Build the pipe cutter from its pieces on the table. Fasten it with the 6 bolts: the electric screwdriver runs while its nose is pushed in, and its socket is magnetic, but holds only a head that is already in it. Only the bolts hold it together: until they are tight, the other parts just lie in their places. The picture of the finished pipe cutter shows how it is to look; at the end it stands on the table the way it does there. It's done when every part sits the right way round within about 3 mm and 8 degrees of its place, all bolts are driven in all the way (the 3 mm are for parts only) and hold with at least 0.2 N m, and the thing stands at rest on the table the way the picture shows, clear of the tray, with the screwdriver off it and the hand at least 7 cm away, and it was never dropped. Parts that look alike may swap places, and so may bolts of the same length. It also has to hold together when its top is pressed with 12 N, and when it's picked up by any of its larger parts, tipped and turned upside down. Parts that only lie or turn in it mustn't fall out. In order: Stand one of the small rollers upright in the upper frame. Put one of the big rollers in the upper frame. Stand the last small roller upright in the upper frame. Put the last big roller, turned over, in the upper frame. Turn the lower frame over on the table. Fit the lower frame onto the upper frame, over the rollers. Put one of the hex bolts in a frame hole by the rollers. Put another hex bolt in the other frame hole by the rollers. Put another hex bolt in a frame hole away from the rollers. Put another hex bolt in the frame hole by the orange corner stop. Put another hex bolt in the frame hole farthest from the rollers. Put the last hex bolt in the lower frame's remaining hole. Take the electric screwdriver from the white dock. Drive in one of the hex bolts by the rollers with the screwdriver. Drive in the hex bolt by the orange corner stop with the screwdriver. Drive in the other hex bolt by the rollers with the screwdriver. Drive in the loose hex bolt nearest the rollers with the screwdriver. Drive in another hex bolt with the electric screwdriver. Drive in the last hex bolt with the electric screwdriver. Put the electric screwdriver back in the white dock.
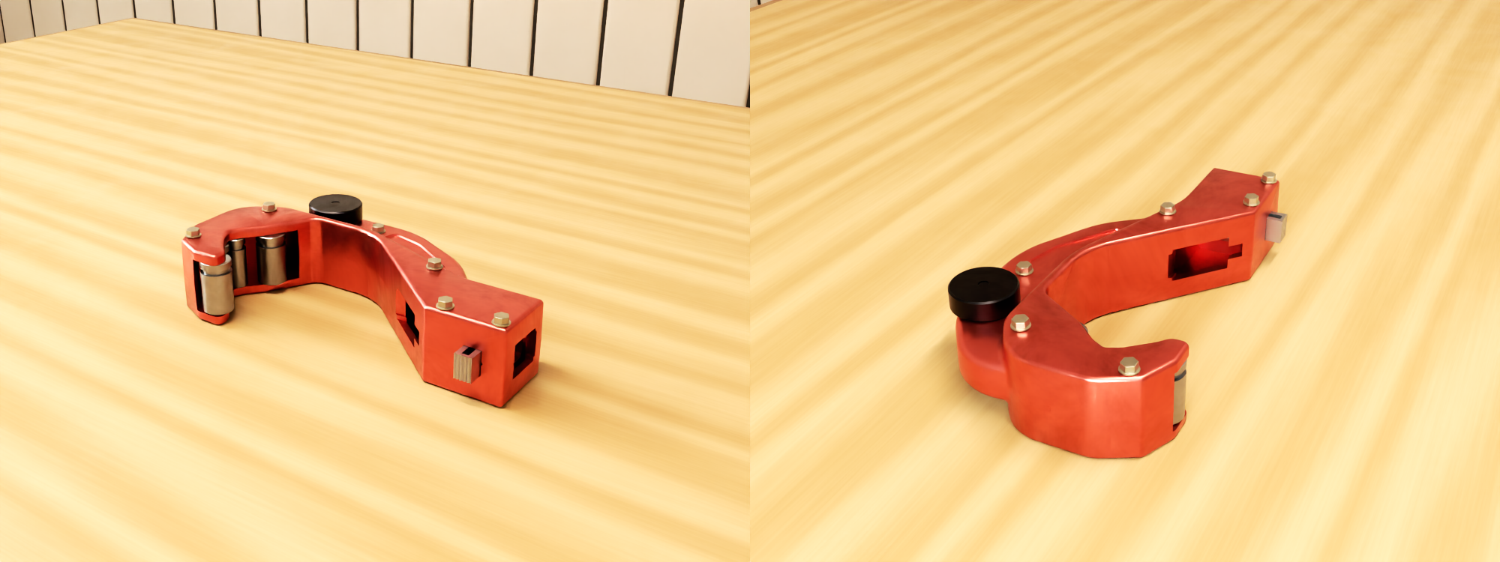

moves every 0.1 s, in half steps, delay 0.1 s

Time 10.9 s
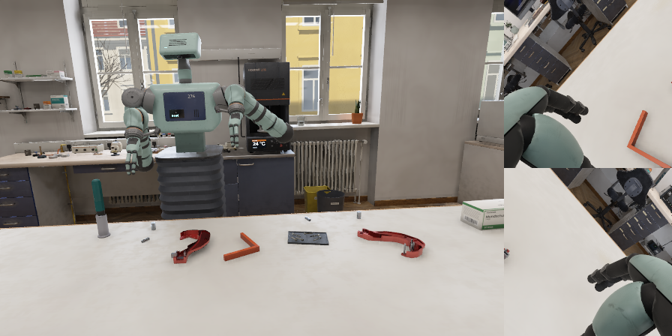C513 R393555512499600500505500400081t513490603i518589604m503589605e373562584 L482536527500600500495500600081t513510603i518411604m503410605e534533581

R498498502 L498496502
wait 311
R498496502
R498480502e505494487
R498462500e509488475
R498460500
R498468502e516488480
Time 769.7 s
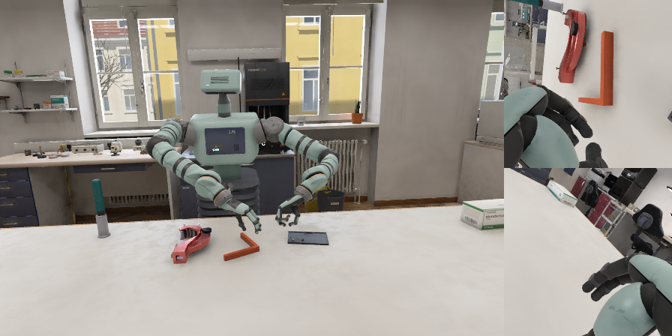C513 R495598473536593501567475430056t513505604i518573605m503574605e409538531 L527607492493586449600504495002t515471590i515449592m505464562e584563576

L517498506526474499500
L519498506524474501500
L519498508525474503500
L519498508525474505500
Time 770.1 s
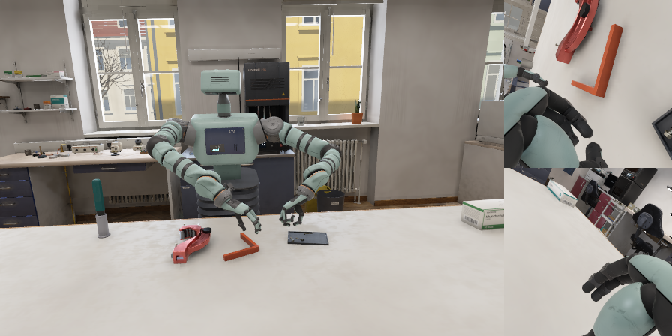C513 R495598473536593501567475430056t513505604i518573605m503574605e409537531 L532608493502594466599504516002t515471590i515449592m505464562e585557574

L519496508525474505500
L519496508525474505500
L521498506525472507500
L521498506523472509500
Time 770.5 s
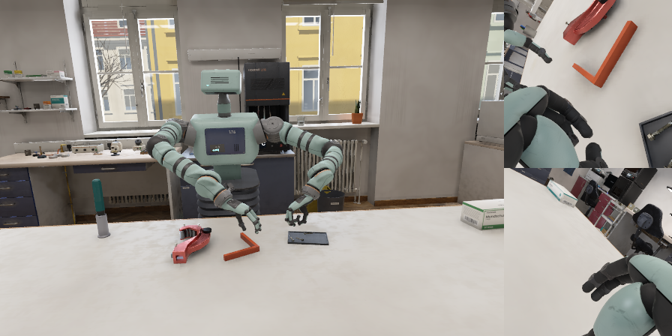C513 R495598473536593501567475430056t513505604i518573605m503574605e409537531 L537608495503599486593503536002t515471590i515449592m505464562e586554574

L521496508521474512500
L521496508521474512500
L521498508521474512500
L521502508520474514500
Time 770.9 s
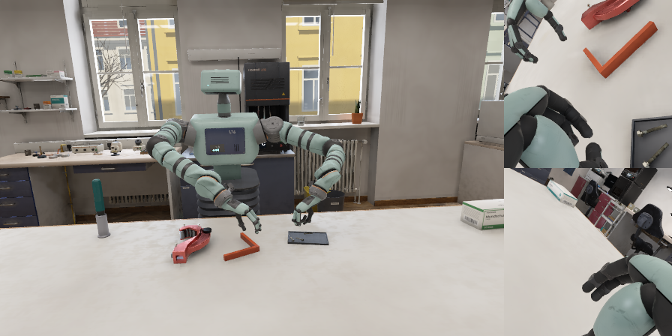C513 R495598473536593501567475430056t513505604i518573605m503574605e409537531 L542608497495600503584502555002t515471590i515449592m505464562e587552574

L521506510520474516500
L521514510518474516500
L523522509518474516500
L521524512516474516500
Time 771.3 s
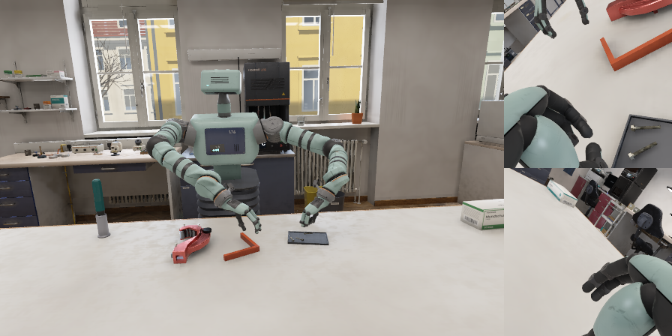C513 R495598473536593501567475430056t513505604i518573605m503574605e409537531 L546611499482597516571502571002t515471590i515449592m505464562e588553576

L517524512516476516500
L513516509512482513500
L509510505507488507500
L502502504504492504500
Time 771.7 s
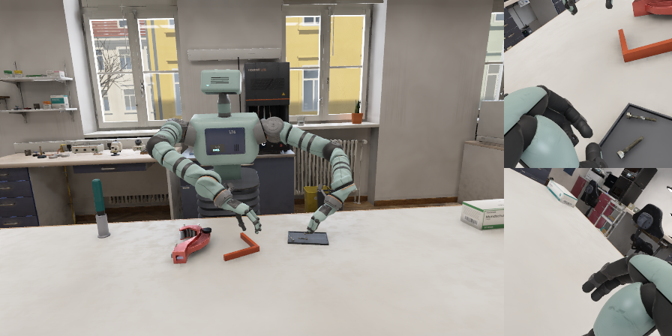C513 R495598473536593501567475430056t513505604i518573605m503574605e409537531 L550616501467592523557500582002t515471590i515449592m505464562e588556578

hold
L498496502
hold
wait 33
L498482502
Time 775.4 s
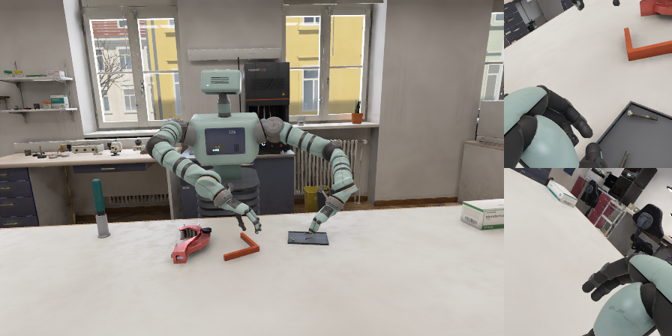C513 R495598473536593501567475430056t513505604i518573605m503574605e409538531 L551617501465591523555500584002t515471590i515449592m505464562e588557579

L498464504
L503454506498496500500
L507454507500490500500
L509468511500482500500
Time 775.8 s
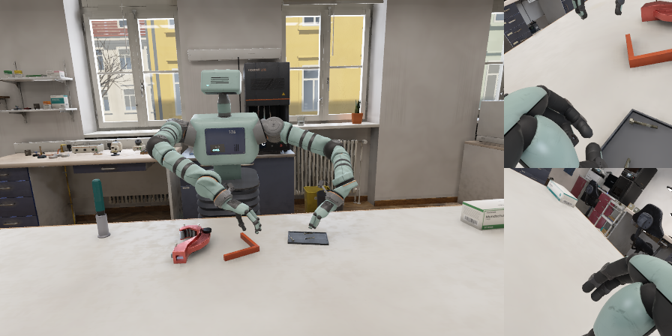C513 R495598473536593501567475430056t513505604i518573605m503574605e409537531 L551611501465591522553500585002t515471590i515449592m505464562e590553580

L514486515500472500500
L516500518500464500500e520474532
L518508518500464500500
L520514520500464500500
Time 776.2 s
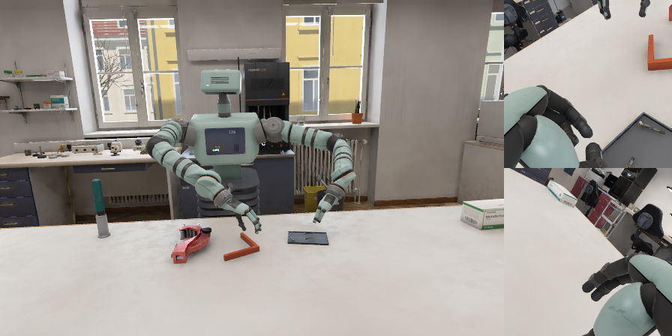C513 R495598473536593501567475430056t513505604i518573605m503574605e409538531 L554608504461591515535500594002t515471590i515449592m505464562e595547587

L521522522500464500500
L520524520498466500500
L518526518500468500500
L512522515500474500500
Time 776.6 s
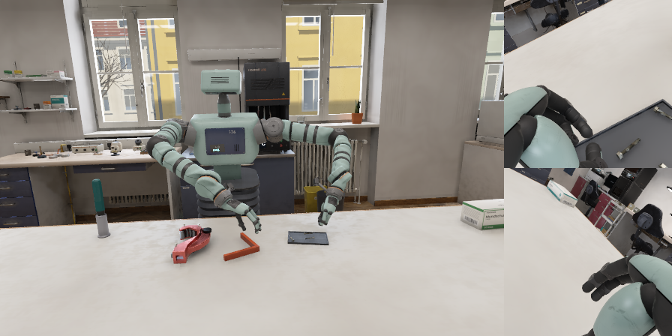C513 R495598473536593501567475430056t513505604i518573605m503574605e409538531 L559613507459591504509500600002t515471590i515449592m505464562e598542593

L507514511500482500500
L503506508500490500500
hold
hold
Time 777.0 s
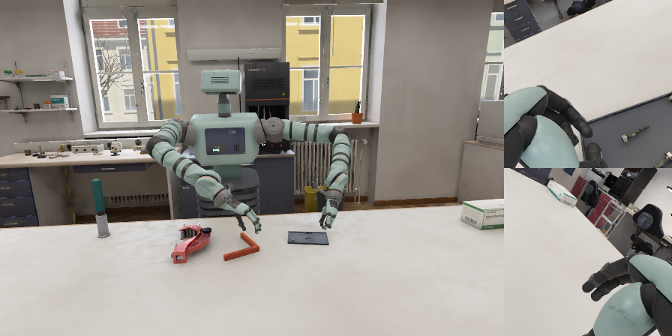C513 R495598473536593501567475430056t513505604i518573605m503574605e409538531 L561617509458591498494500600002t515471590i515449592m505464562e598540594

hold
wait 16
L494498501
L477506497
L457516491
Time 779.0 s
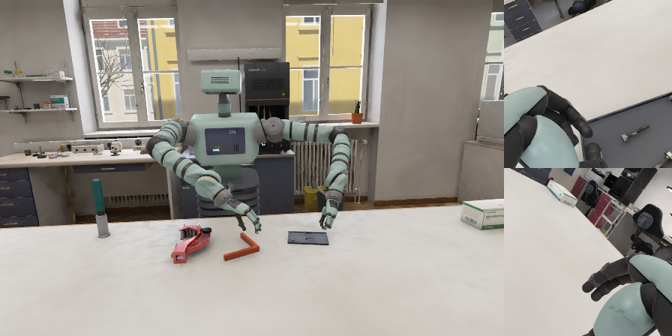C513 R495598473536593501567475430056t513505604i518573605m503574605e409538531 L561617509458591498494500600002t515471590i515449592m505464562e598540594

L448524488
L450530488
L467530496e486538483
L488522501
